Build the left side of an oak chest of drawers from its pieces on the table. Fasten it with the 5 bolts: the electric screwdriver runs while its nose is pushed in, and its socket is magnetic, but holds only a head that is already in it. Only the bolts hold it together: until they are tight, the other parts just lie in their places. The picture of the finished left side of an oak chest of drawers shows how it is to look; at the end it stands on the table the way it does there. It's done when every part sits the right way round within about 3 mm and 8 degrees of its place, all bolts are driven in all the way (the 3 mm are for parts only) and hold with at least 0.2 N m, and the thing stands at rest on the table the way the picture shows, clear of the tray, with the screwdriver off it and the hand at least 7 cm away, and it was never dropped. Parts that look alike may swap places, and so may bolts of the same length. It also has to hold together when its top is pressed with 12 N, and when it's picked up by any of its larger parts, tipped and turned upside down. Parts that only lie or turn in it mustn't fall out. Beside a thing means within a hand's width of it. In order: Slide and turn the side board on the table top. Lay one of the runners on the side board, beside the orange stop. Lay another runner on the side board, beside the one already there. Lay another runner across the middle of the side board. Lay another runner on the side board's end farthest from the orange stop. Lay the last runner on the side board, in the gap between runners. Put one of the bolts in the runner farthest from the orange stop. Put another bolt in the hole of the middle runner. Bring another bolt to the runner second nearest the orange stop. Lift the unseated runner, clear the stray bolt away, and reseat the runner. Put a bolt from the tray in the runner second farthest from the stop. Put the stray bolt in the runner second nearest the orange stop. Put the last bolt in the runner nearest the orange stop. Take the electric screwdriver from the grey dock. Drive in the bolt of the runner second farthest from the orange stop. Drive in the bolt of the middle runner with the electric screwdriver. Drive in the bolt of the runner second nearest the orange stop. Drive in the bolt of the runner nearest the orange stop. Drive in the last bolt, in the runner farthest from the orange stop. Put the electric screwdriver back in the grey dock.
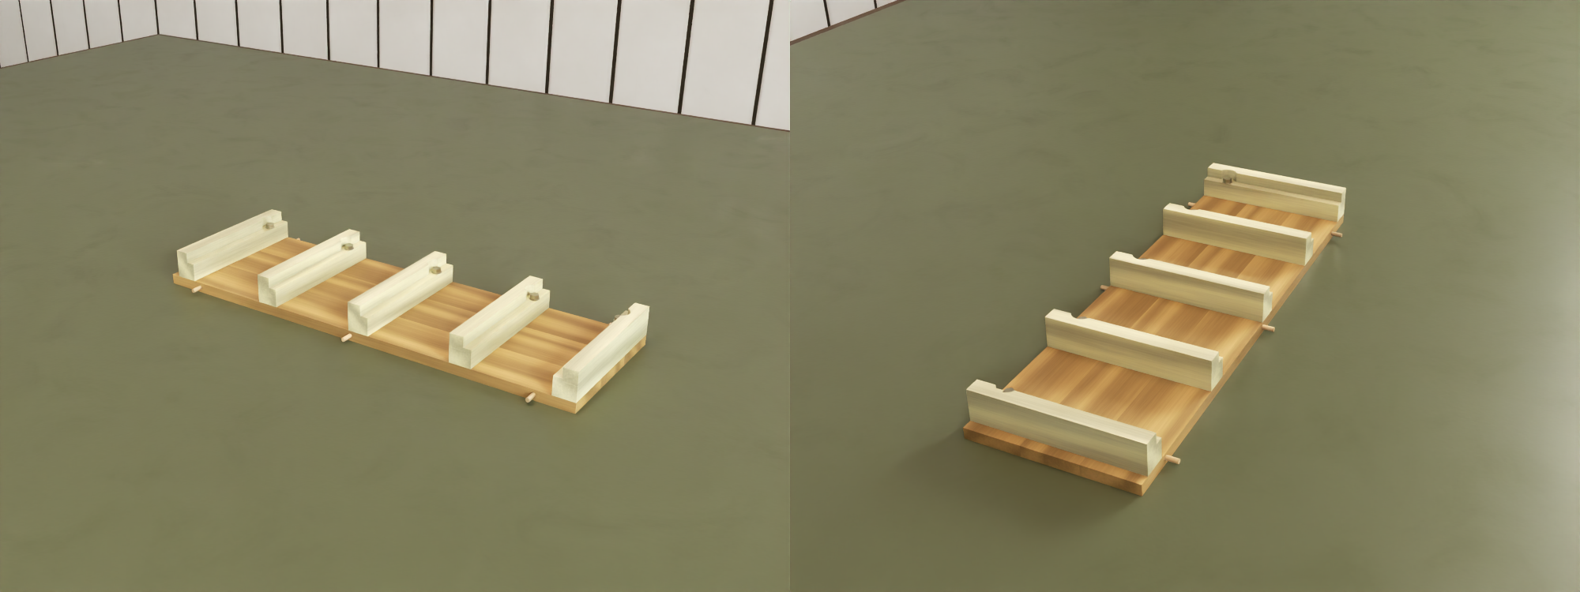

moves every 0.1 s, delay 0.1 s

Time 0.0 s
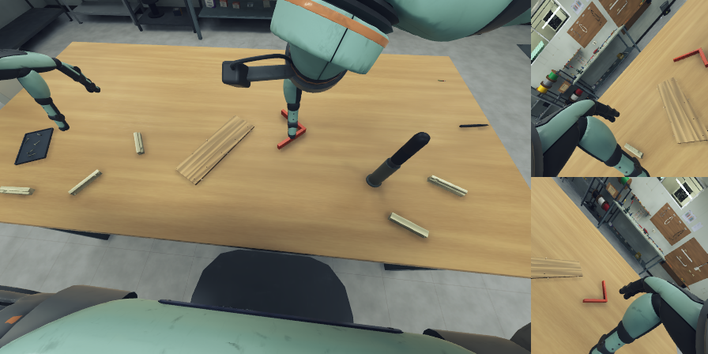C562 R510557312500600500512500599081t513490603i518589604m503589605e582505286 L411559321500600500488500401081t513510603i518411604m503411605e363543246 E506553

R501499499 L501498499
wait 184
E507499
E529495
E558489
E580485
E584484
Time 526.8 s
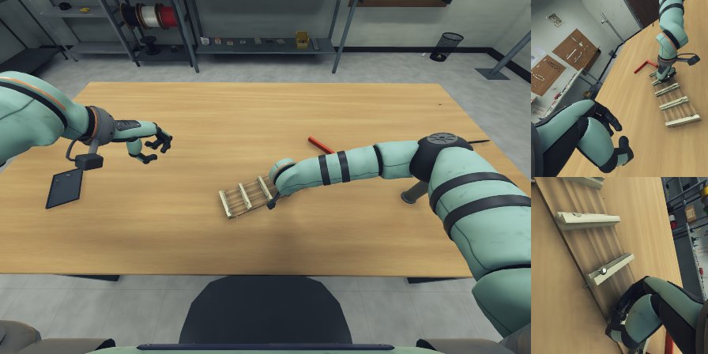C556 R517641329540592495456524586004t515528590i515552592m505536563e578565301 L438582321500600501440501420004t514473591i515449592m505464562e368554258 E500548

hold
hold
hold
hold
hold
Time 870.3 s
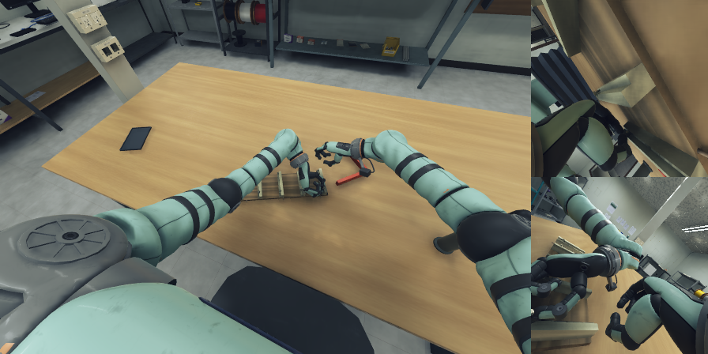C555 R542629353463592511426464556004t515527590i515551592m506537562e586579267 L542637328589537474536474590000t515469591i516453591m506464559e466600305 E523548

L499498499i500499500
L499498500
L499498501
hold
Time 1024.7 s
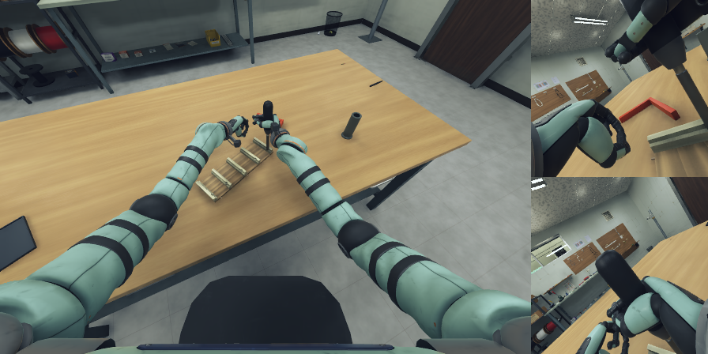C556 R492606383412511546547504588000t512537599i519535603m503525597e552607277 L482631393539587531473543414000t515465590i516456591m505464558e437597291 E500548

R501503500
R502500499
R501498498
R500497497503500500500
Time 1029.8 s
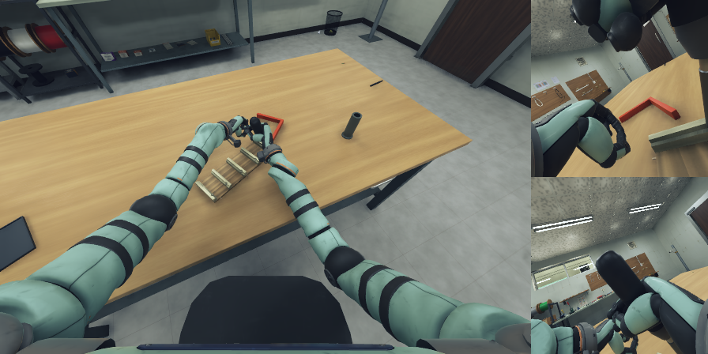C556 R485605369414510550544465583000t512537600i518533602m503525597e544615263 L482631393539587531473543414000t515465590i516456591m505464558e437597290 E500548

hold
hold
hold
hold
Ri491481485
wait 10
Rt509517492
hold
hold
hold
hold
hold
hold
Ri490480484
hold
hold
hold
hold
hold
hold
hold
hold
Rt509516493
hold
hold
hold
Rt509517492
hold
hold
hold
hold
hold
hold
Ri490479483
R501497498
R501495498
R500492498
R499488498 L500497497
R496485495499499500500 L497497493500501500500
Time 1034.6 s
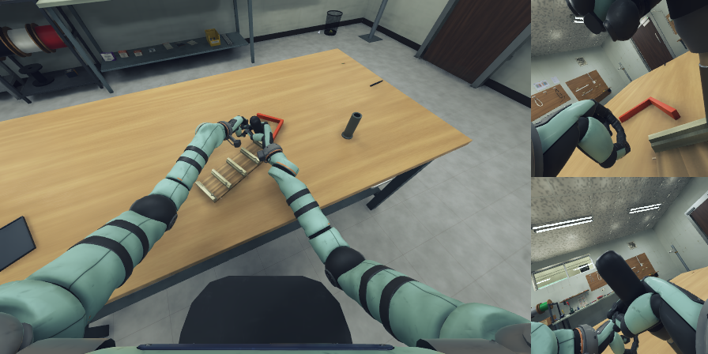C556 R485604369414510550544465583000t511536600i518533602m503525597e544615263 L482631393539587531473543414000t515465590i516456591m505464558e437597290 E500548

R491484489498497500500 L493496486500503500500
R486485482496494501500e514500506 L488495478500505500500
R479487476494492501500t510516493e518499507 L484495470500507500500
R475490471493491501500 L480494465500509500500
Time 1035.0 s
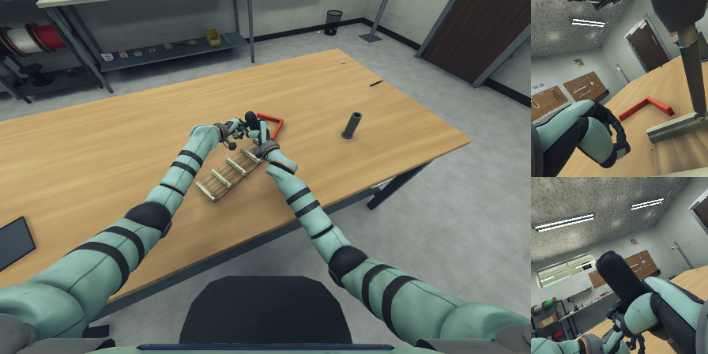C556 R479597363411511544539469587000t511536600i518533602m503525597e549615264 L477630386540587529469542415000t515465590i516456591m505464558e428603282 E500548

R472492469493489501500 L478494461499511500500
R471493468492488502500 L478494460499511500500
R472492468492489502500e507496509 L478494461499511500500
R472491468492489501500 L478493461499511500500
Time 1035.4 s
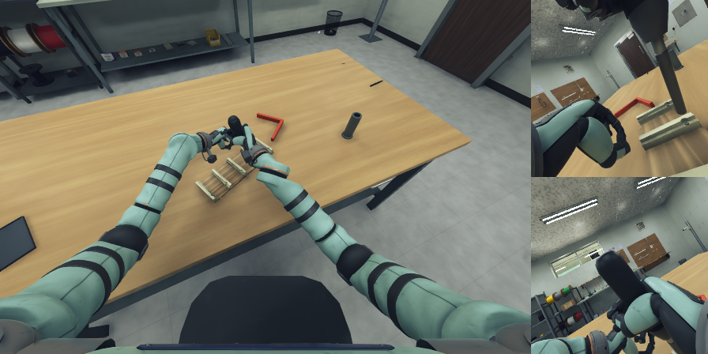C556 R468595352405512530527479594000t511536600i518533602m503524597e551615265 L469628372542588523458542420000t515465590i516456591m505464558e417607274 E500548

R472492469492488501500 L478493460499511499500
R472492468492488501500 L478493460499511499500
R472493468492489501500 L479494461500511500500
R473494469493489502500 L480496463499510500500e480498477
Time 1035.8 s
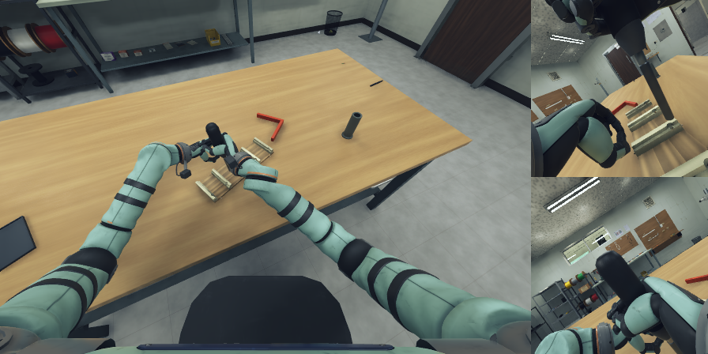C556 R455592338402512513512491599000t511536600i518533602m503524597e551613267 L458626354546588516446541427000t515465590i516456591m505464558e403608263 E500548

R478499473493490502500 L483499468499509500500
R484505480495493501500 L487503474500508500500
R489508487497495500500 L492507483499505499500
R494509492498497500500 L495508490499503500500
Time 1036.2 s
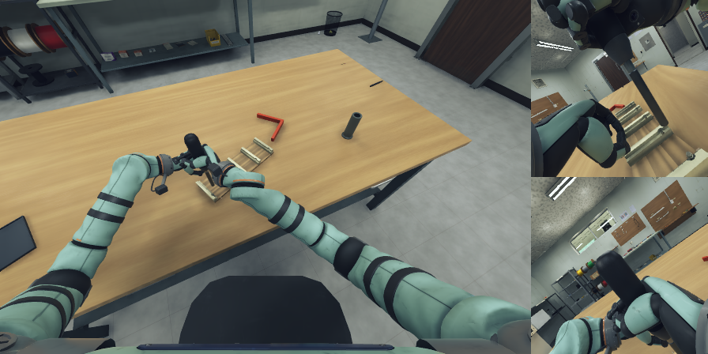C556 R444593326400509498499501600000t511536600i518533602m503524597e548613268 L450626341547588510437541434000t515465590i516456591m505464558e396607253 E500548

R499508497 L498507495
R502505499500499499500 L501504498
R502501499
L501499500
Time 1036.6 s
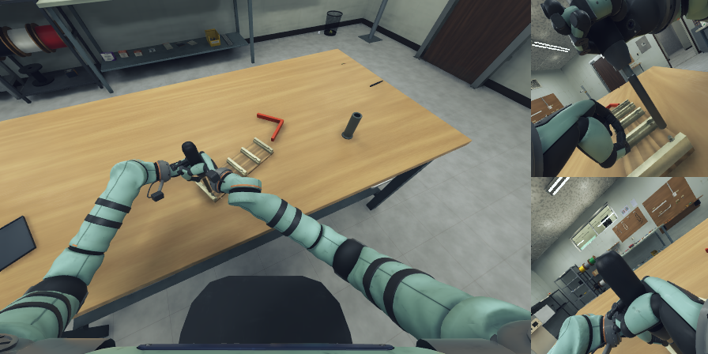C556 R443597324401509495495503600000t511536600i518533601m503524597e548613267 L449630338547588508435541436000t515465590i516456591m505464558e396608251 E500548

hold
hold
hold
hold
Rt510517492
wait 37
R501500499
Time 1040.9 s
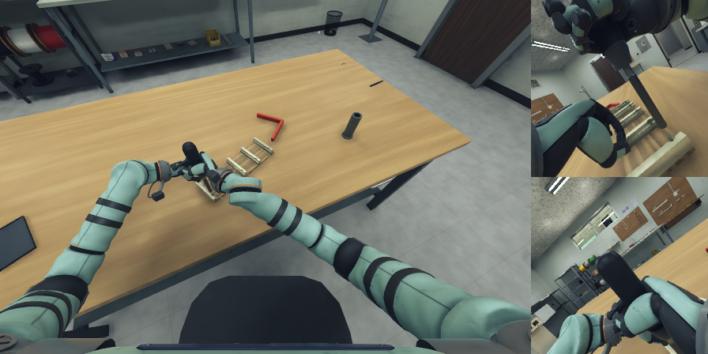C556 R443597324401509495495503600000t511536600i517532601m503524597e548613267 L449630338547588508435540436000t515465590i516456591m505464558e396608251 E500548

R501502499
R502504499
R502505499
R502505500
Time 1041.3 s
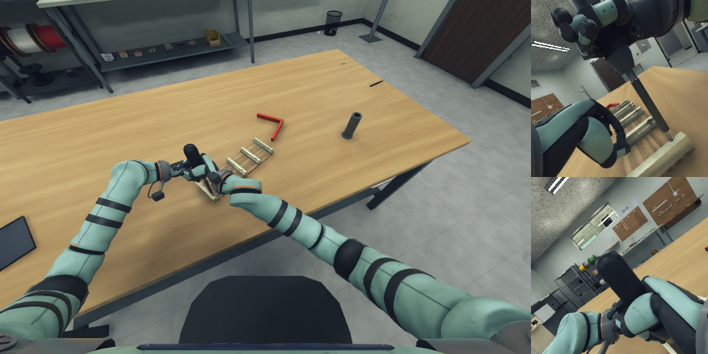C556 R443599325401509495495503600000t511536600i517532601m503524597e549613267 L449630338547588508435540436000t515465590i516456591m505464558e396608251 E500548

R502504500
R501502499
hold
hold
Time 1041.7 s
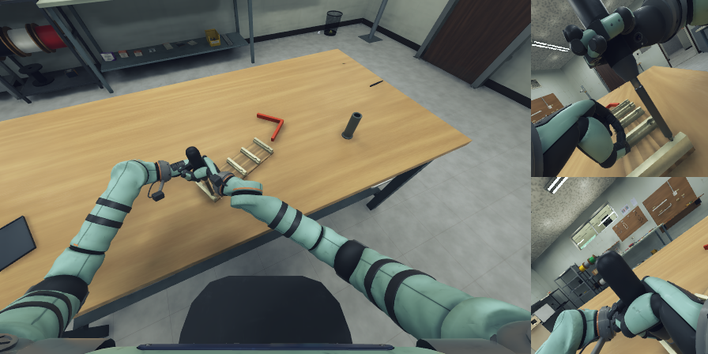C556 R443601325401509495495503600000t511536600i517532601m503524597e549614266 L449630338547588508435540436000t515465590i516456591m505464558e396608251 E500548

R501498499
hold
hold
hold
Ri490480483
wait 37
R501499499
R501500499
R501500498
R502501498
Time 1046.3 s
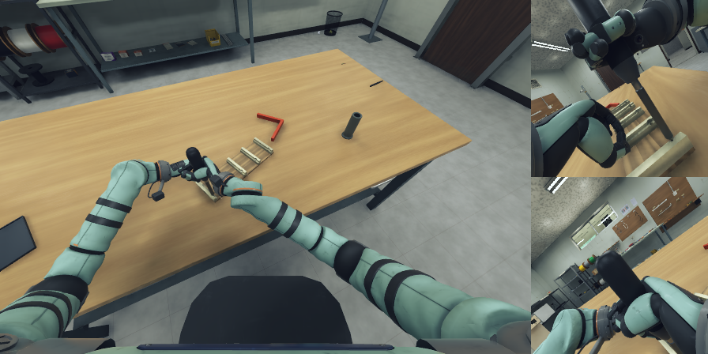C556 R443602325401509495495503600000t511536600i517532601m503524597e549614266 L449630338547588508435540436000t515465590i516456591m505464558e396608251 E500548

R502502499
R501504499
R501504500
R501504500
